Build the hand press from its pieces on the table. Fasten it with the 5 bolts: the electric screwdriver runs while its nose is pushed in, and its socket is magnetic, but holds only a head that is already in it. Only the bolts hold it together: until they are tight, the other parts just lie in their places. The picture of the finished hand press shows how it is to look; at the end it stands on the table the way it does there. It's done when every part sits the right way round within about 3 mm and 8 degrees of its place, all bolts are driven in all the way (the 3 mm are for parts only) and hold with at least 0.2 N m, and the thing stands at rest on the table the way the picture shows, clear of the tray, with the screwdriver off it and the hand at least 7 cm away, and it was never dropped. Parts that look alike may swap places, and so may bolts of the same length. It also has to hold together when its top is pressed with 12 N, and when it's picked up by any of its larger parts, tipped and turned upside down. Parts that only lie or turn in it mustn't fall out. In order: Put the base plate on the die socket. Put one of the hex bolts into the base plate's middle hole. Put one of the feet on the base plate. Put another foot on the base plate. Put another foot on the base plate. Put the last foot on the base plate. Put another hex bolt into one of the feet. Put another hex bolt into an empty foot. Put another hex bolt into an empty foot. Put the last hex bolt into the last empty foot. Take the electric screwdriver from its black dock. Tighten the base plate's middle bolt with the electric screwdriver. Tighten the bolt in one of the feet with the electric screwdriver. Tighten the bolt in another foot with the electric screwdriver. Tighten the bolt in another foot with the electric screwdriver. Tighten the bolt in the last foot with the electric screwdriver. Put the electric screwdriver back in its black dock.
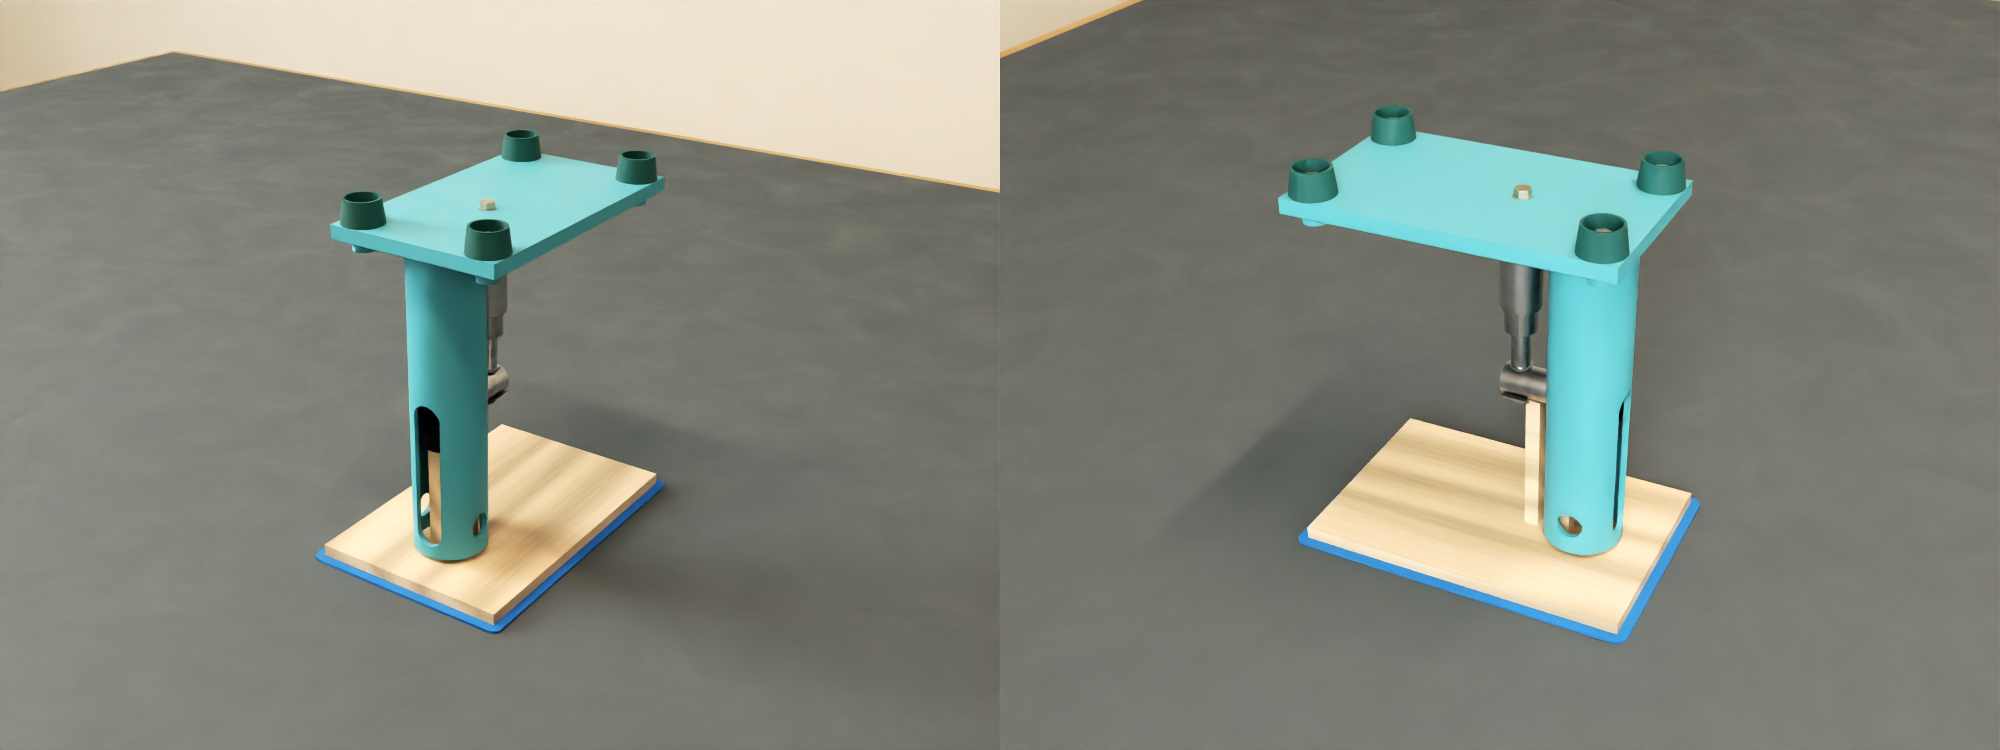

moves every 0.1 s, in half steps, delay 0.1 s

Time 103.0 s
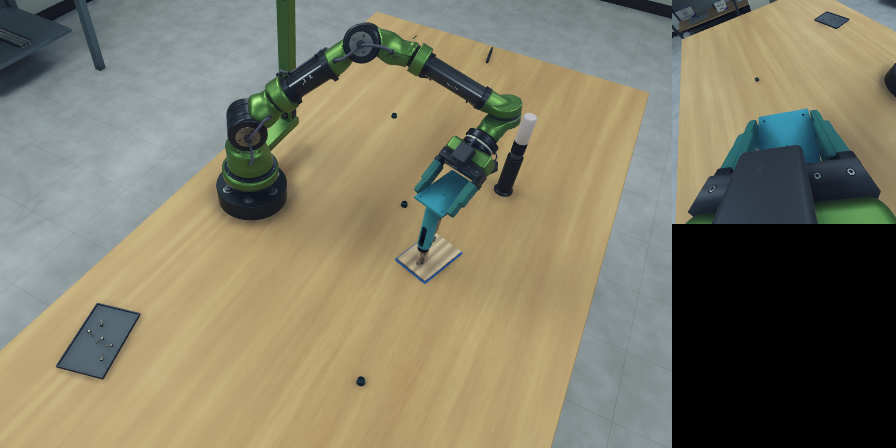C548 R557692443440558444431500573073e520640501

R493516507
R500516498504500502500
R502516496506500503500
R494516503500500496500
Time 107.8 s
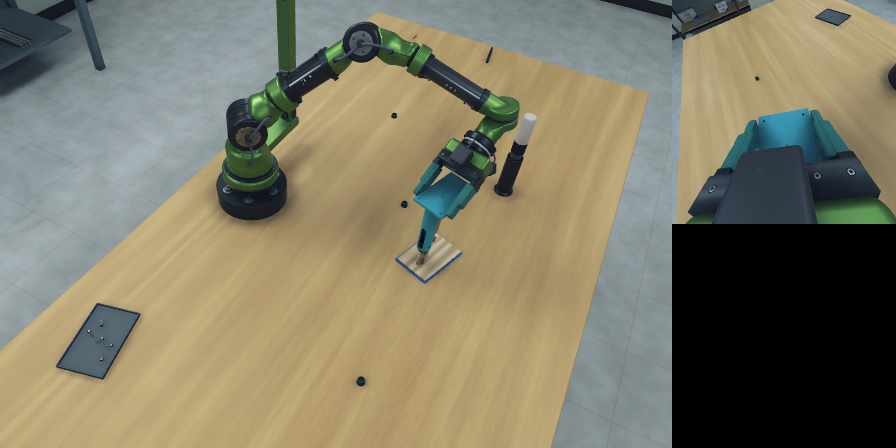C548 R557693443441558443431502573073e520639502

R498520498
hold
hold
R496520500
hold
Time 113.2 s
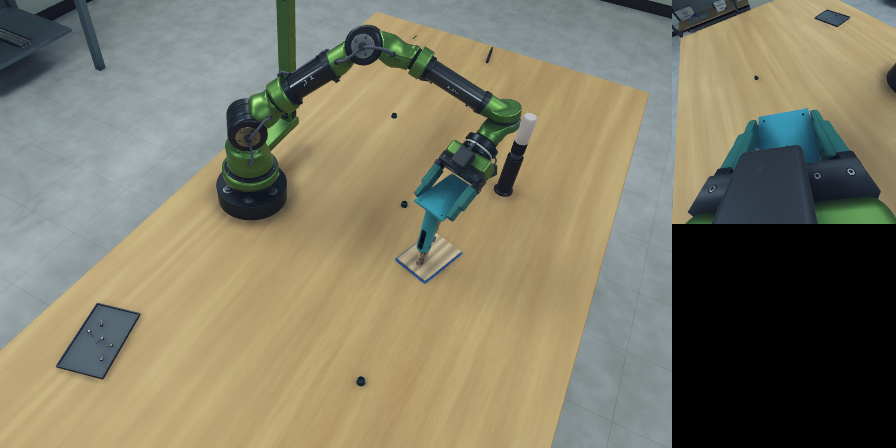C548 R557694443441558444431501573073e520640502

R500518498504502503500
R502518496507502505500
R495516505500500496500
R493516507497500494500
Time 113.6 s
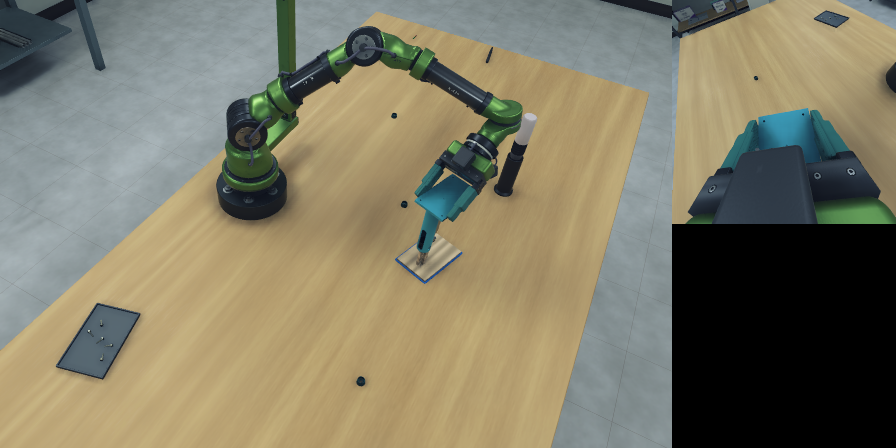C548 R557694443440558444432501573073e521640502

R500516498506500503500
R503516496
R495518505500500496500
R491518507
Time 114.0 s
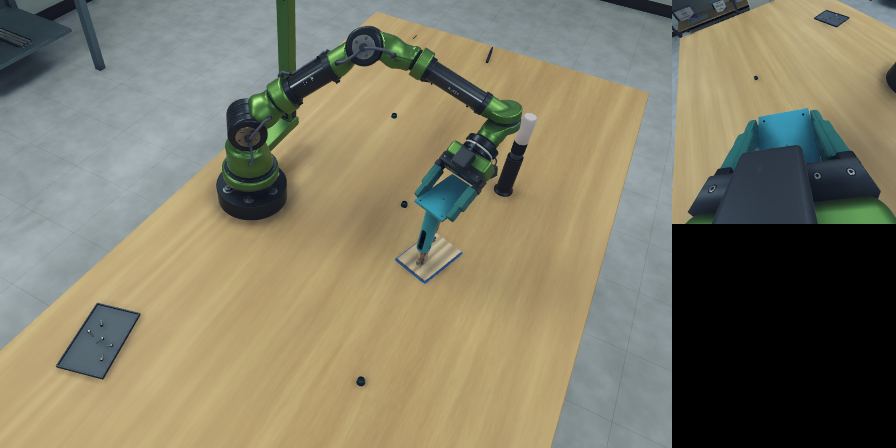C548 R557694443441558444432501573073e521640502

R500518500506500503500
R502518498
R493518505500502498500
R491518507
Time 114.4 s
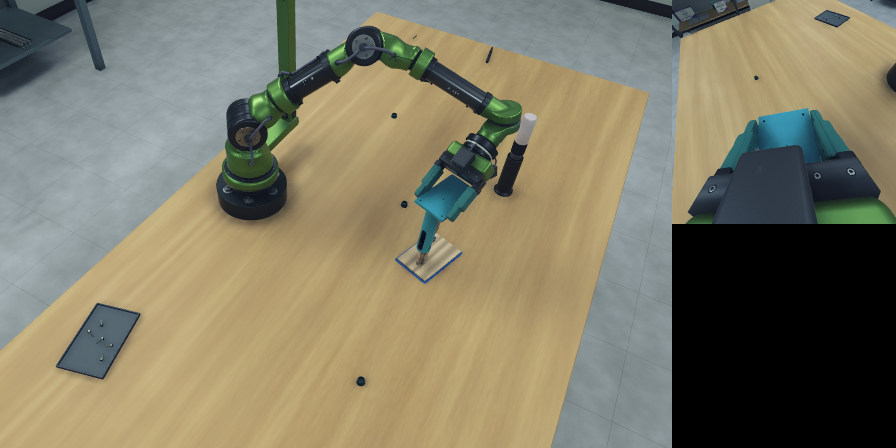C548 R557695443441557444431501573073e521640502

R500518498506500503500
hold
R493518505500500496500
hold
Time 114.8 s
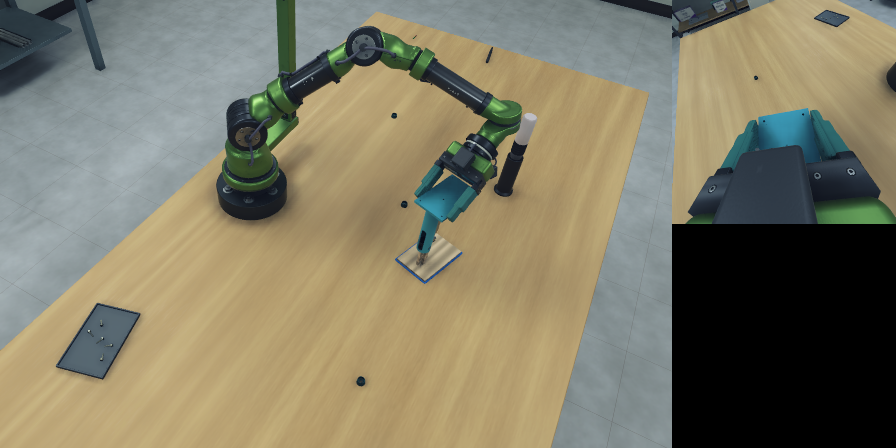C548 R557695443441558444432501573073e520640503

R500518498506500503500
R502518496509502507500
R493518505500502498500
hold
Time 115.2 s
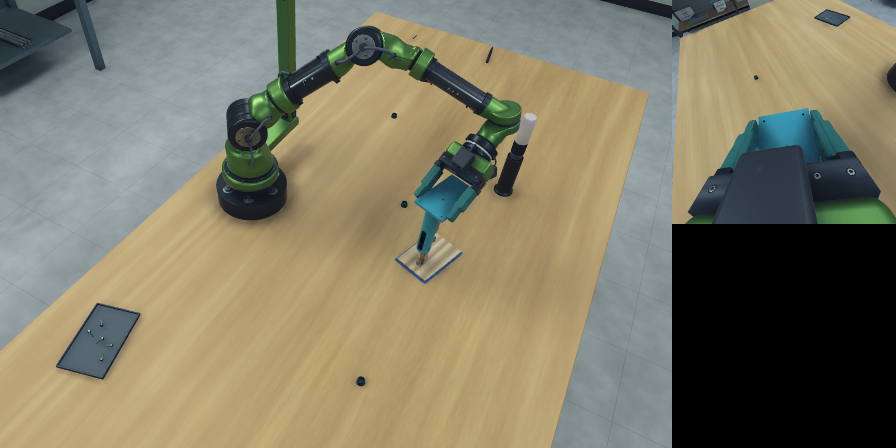C548 R557695443441558444432501573073e521640503

R500518498506500503500
R502518496
R493518505500502498500
R491518507498500496500e492490499
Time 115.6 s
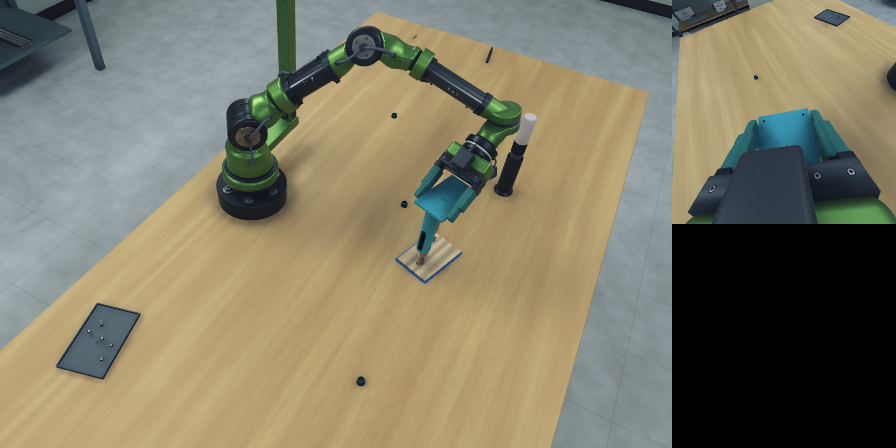C548 R557695443441558444432501573073e521640502

R498520498506500503500
hold
R493520505500502498500
R491520507498500496500
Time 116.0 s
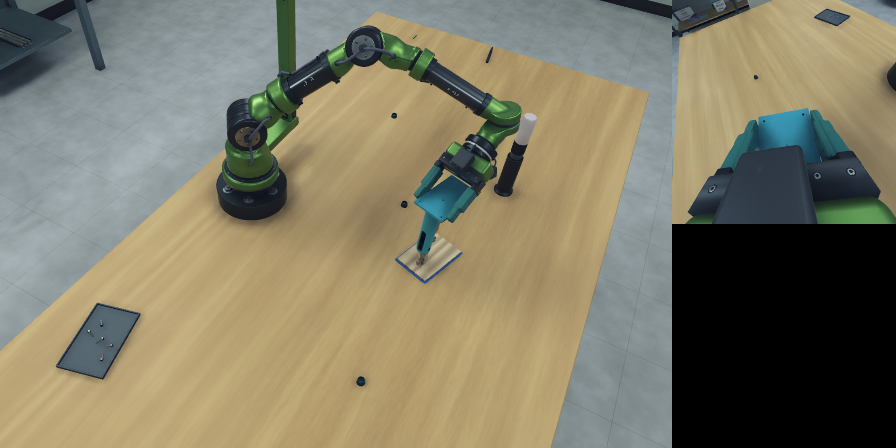C548 R557695443441558444432501573073e521640502

R500520498506500503500
hold
R493520505500502498500
R491520507498500496500
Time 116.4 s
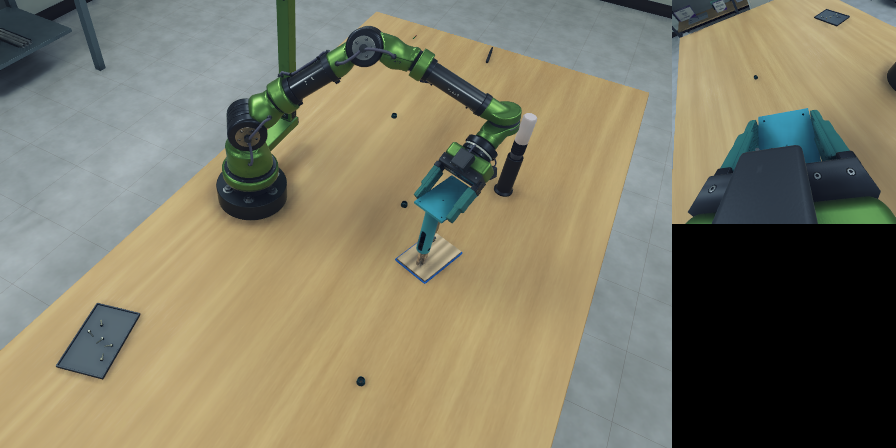C548 R557695443441558444432501573073e521640502

R500518498506500503500
hold
R493518505500500498500
R493518505498500496500
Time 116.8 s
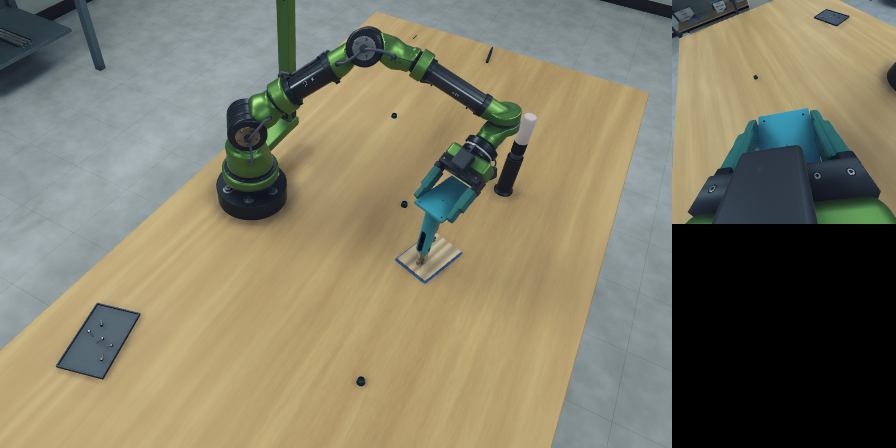C548 R557696443441557444432501573073e521640502

R500518496506500503500
hold
R492518503500502496500
R491520505
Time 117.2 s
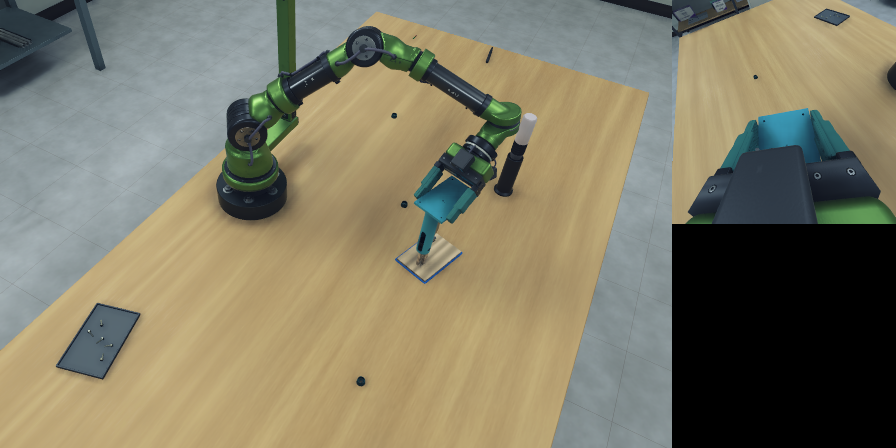C548 R557696443441558444432501573073e521640502

R500520498506500503500
R502520496
R492520503500500498500
R491520505498500496500
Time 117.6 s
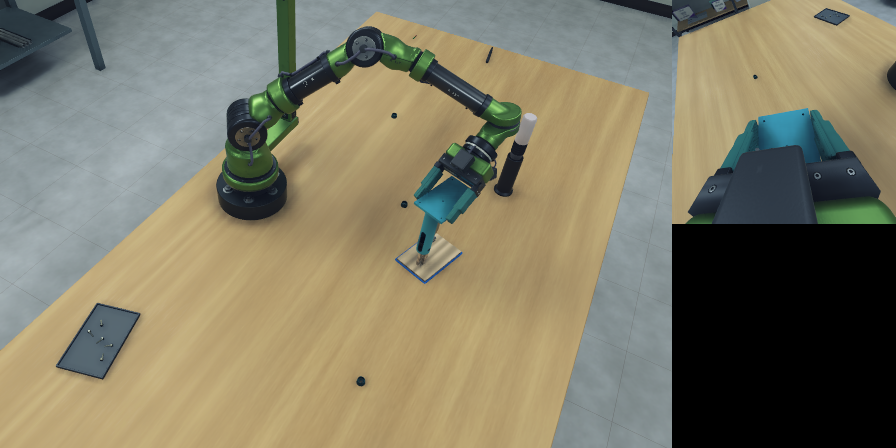C548 R557696443441558444432501573073e521640502

R500520498506500503500
hold
R492520503500500498500
R491520507495500495500
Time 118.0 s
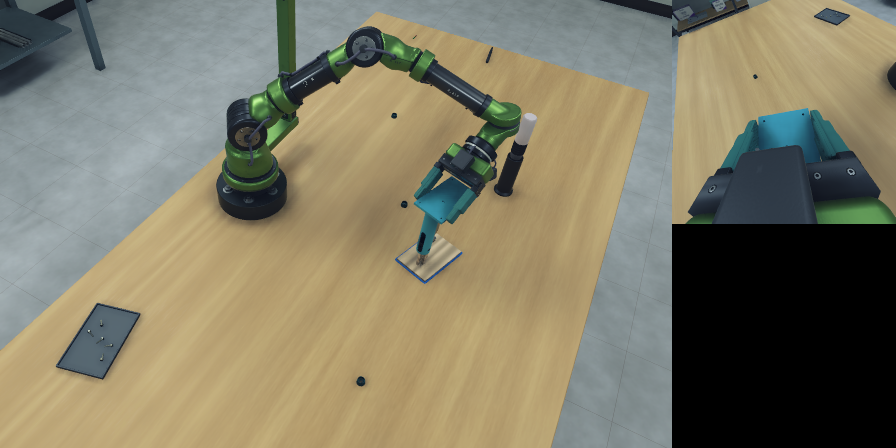C548 R557696443441558444432501573073e521640502

R494518503500500498500
R500518498506500503500
hold
hold
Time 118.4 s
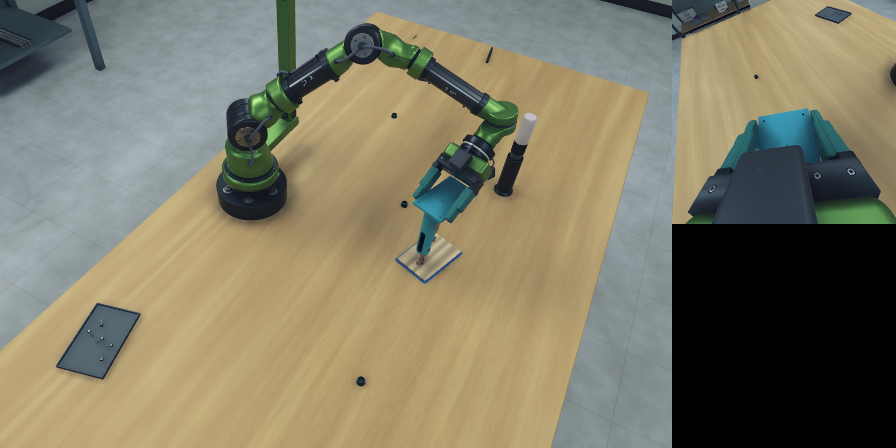C548 R557696443441558443431501573073e521640502

hold
hold
hold
hold
R496516502502502500500
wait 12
R496516500
hold
hold
hold
hold
hold
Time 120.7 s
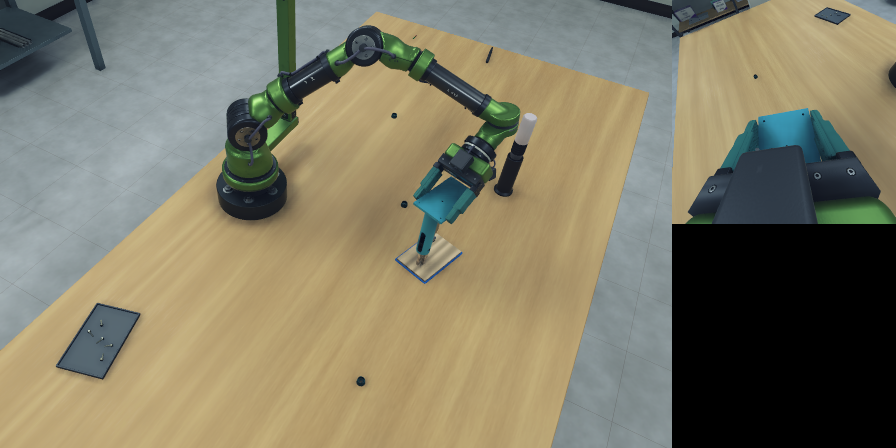C548 R557696443441558444432501573073e521640502

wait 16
R498516500504500503500
hold
R492516503500500498500
R491516505497500494500
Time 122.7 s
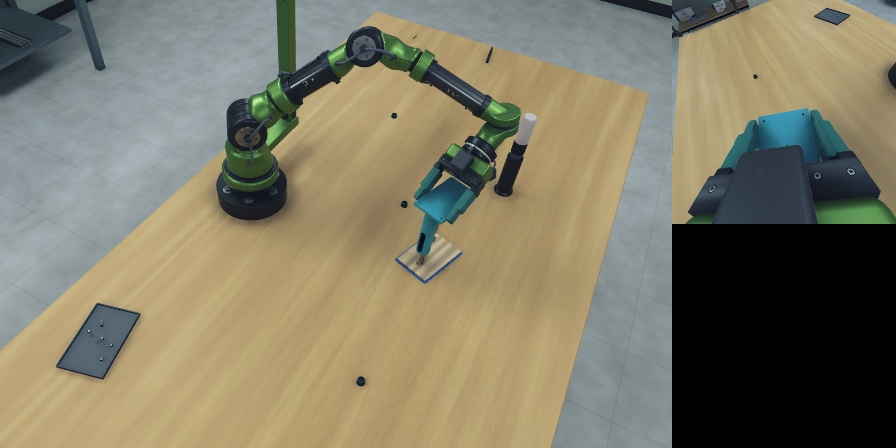C548 R557696443441558443432502573073e521640502

R498516498504500502500
R503516494509500507500
R496514502502502500500
R493514507497500494500
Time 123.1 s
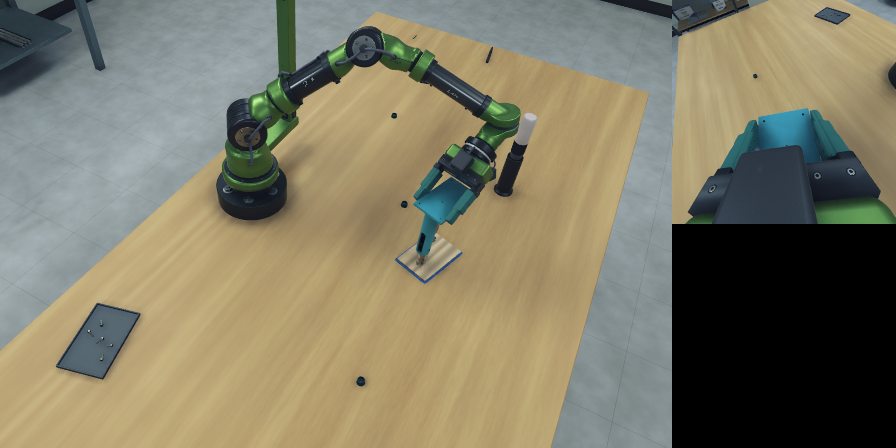C548 R557697443441558444432502573073e521640502

R498516500504500502500
R503516496509500507500
R496516502502500500500
R491516507497500494500
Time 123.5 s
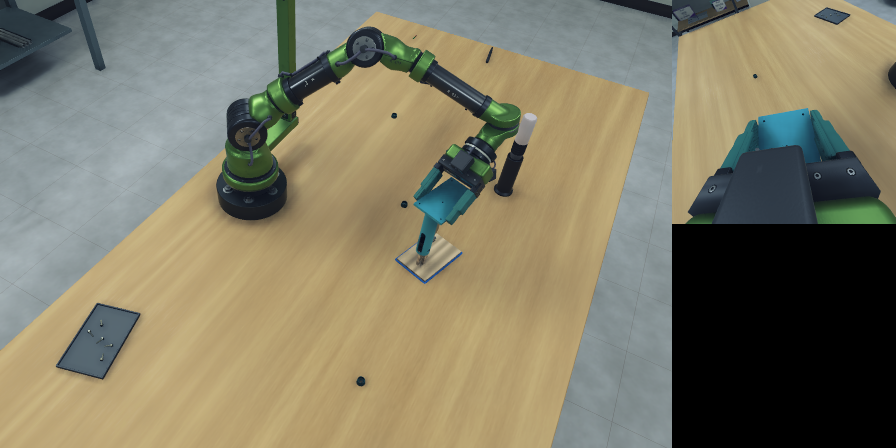C548 R557697443441558443431502573073e521640502

R498516500504500502500
R503516496511502507500
R496516502502502500500
R493516507497500494500
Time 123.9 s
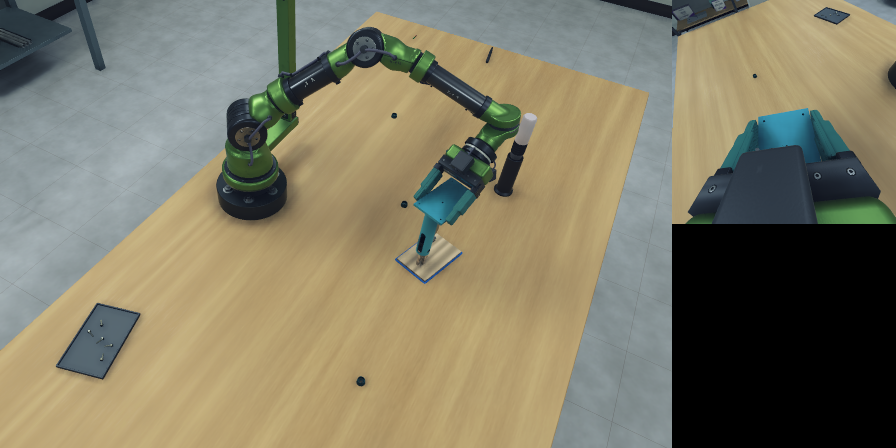C548 R557697443441558444432502573073e521641502

R498516500504500502500
R503516494511500507500
R496516500502500500500
R493516505497500494500
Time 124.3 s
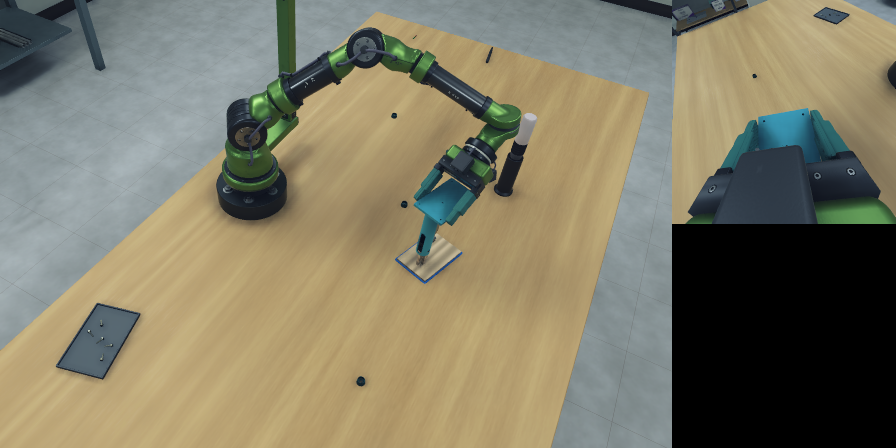C548 R557697443441558444432501573073e521641502

R498516498504500502500
R503516494509500505500
R496518500502500498500
R493518505495500495500
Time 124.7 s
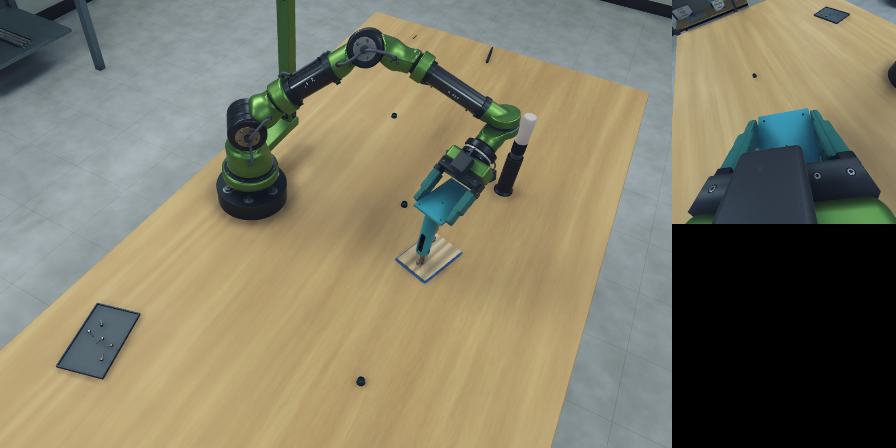C548 R557697443441558444432501573073e521641502

R498518500502500502500
R503518494509500507500
R496508500502500500500
R493498507493500495500
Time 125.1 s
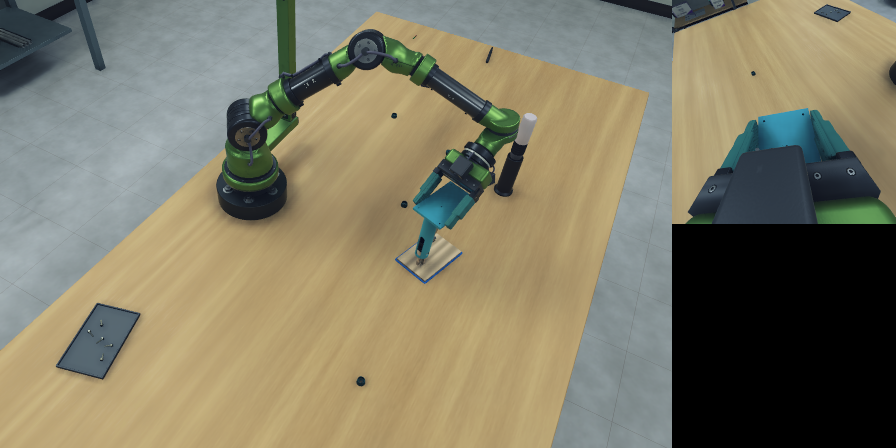C548 R557700443441558444432501573073e522641501

R498498500502500502500
R505496493509502509500
R502498498504502503500
R496498502498500498500
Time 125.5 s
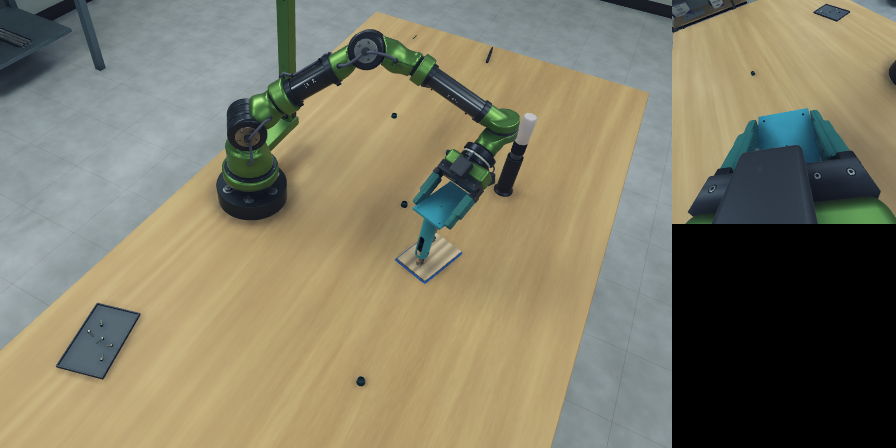C548 R557700443440558445432500573073e522642501

R496498502
R498498502
hold
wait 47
R500504502
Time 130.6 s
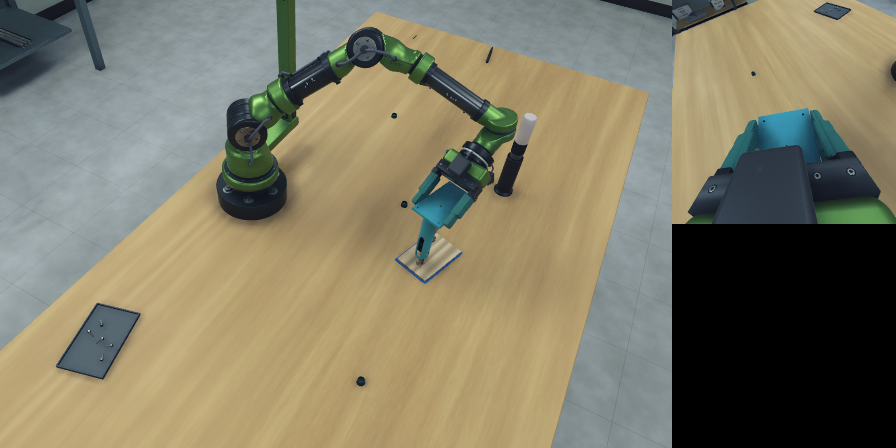C548 R557700443441558444432501573073e522641501

R500510504500500500500
R498514504
R498516502
R498518502
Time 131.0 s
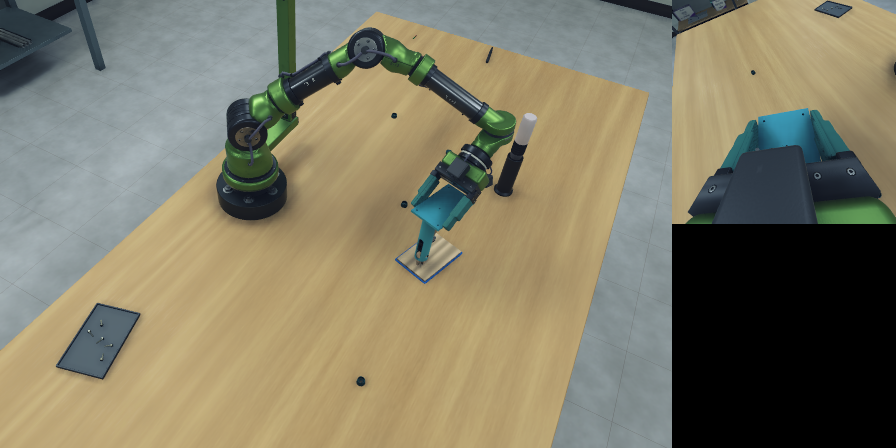C548 R557703444441558444432502573073e522642502

R498520502502500502500
R498516502
R498512502
R498508502
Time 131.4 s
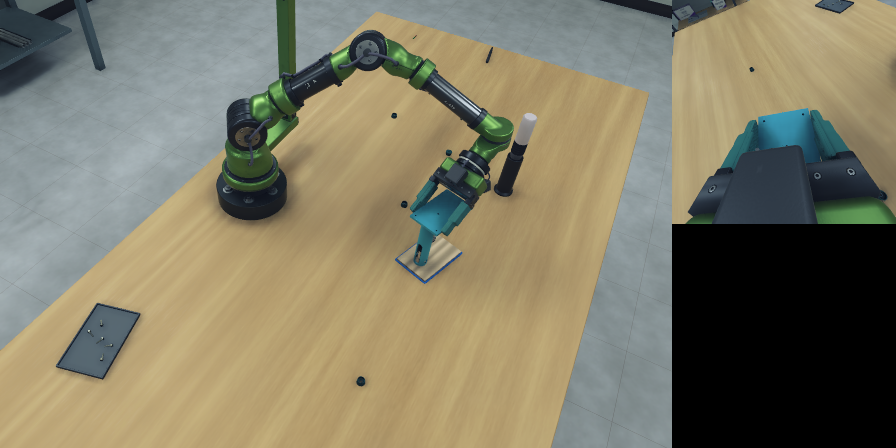C548 R557706444441558443432502573073e523643502

hold
R498502502
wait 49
R498504502500500502521
hold
hold
hold
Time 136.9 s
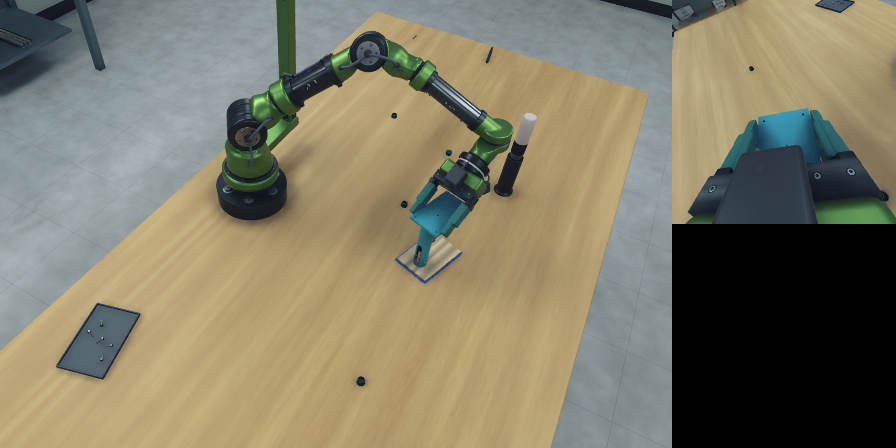C548 R557707444441558443432502573073e523644502

hold
hold
hold
hold
hold
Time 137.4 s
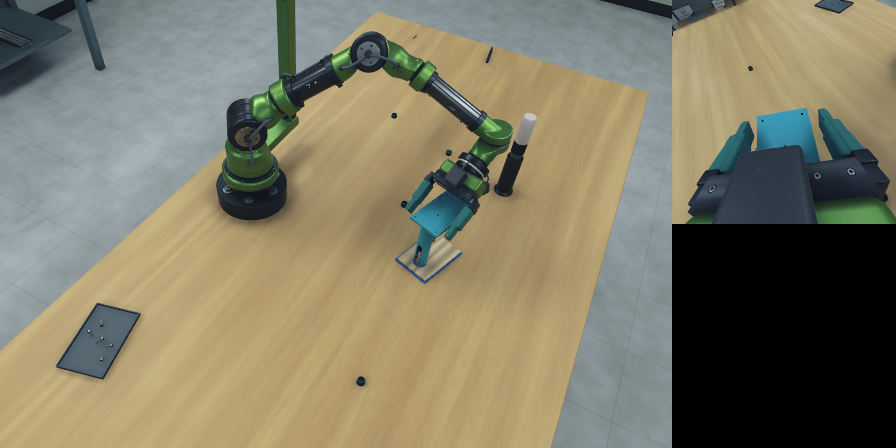C548 R557707444441558443432502573094e523644502

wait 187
R504496503
R509490509
R518480518
R529470527500500500460
R517466524504498500460
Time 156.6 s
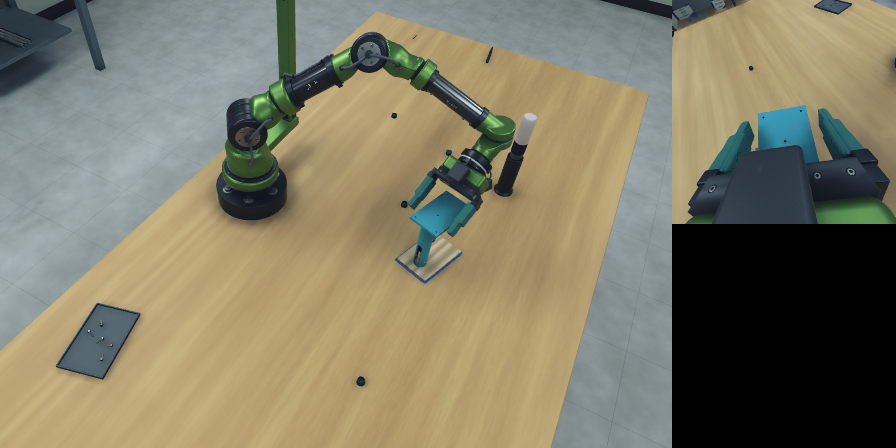C548 R560704447441558443432502573094e524645503

R490468513508492499460
R453474496512486499500
R425486477514484496460
R410494469516484496460
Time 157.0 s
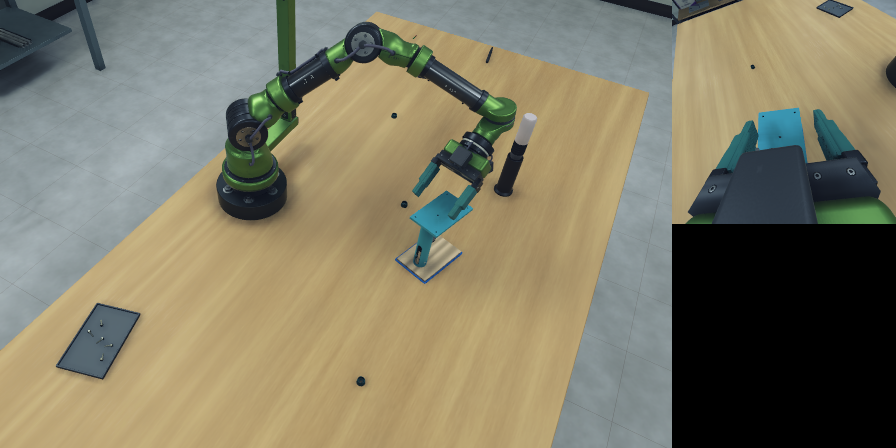C548 R554698448446562443426498568066e514633503

R406498469516482496460
R406498469516482496467
R406498469516482498500
R403498467516484498500
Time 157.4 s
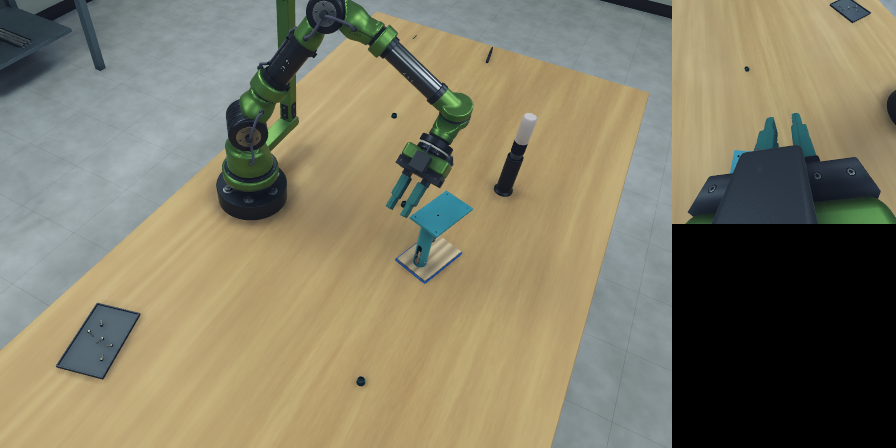C548 R534698441455570444418492556012e494618499

R403500467516484496500
R406502469516482496500
R408504469516482498500
R410502469516482498500
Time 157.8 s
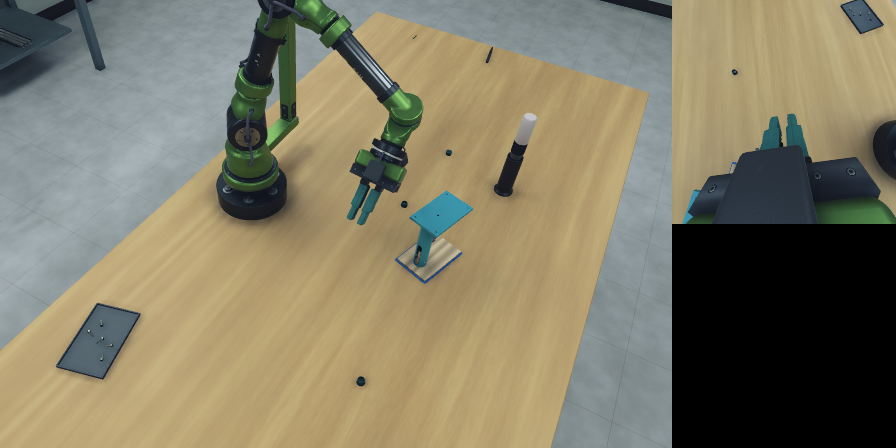C548 R513698434465578448411488543012e473611493

R412498468516482498500
R410498469516484498500
R408500469514484496500
R408500469514482496500
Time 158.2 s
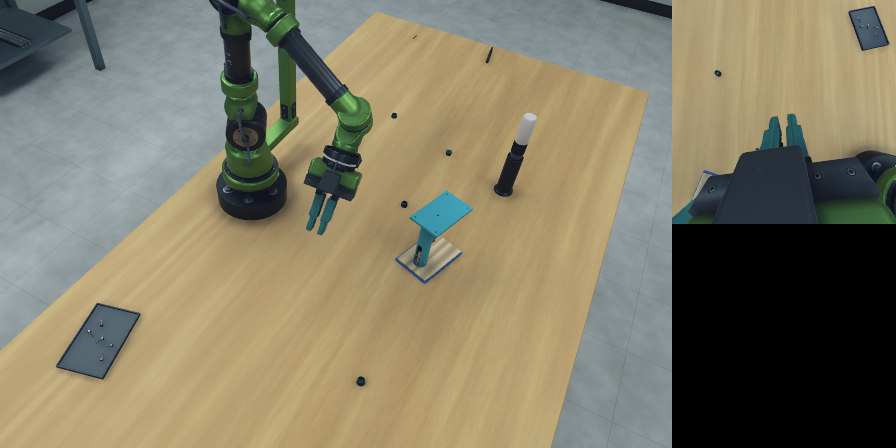C548 R493698427473584453406486530012e451610491

R408500469516482498500
R406504471516482498500
R406506473516482498500
R404508473516482498500
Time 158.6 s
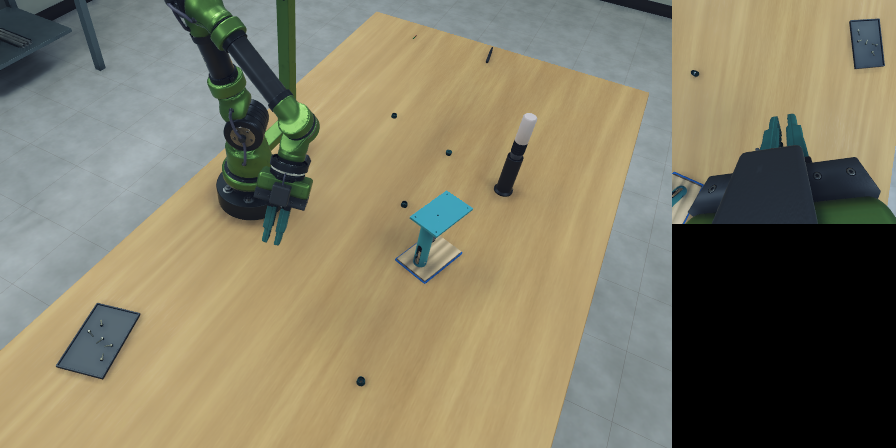C548 R473699420481590461402485514012e434614494

R404512471514484498500e444522507
R404516471514484498500
R406518471516482498500
R408524471516482498500
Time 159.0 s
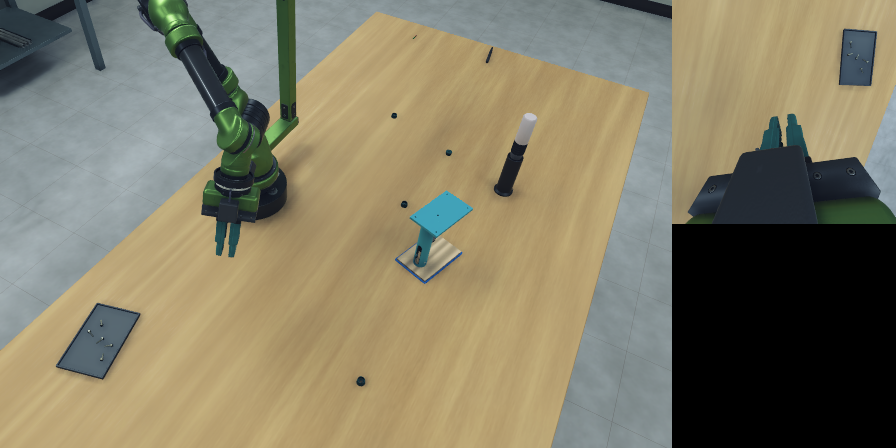C548 R452702414487594470401487500012e423619494

R412530470514482498500e457526475
R412532472514484498500
R410536475514484498500
R410542475514484498500
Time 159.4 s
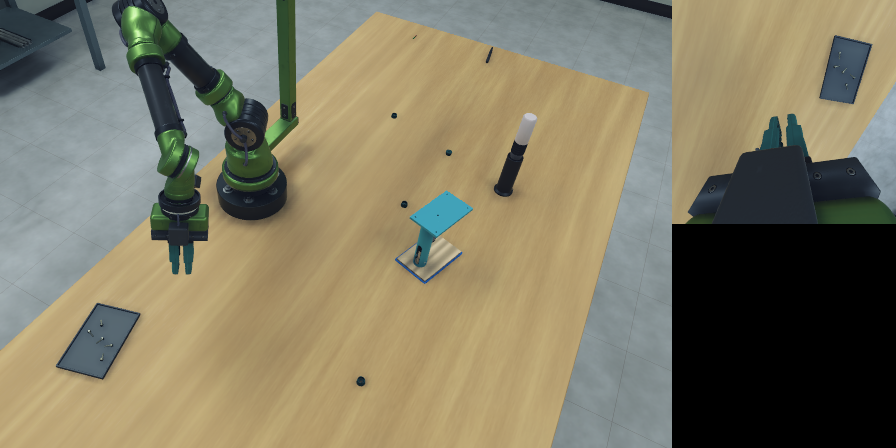C548 R432708408493598480402490486012e413625488

R412548474514484498500
R414550474514484498500
R416550472512484499500
R418548474512484497500
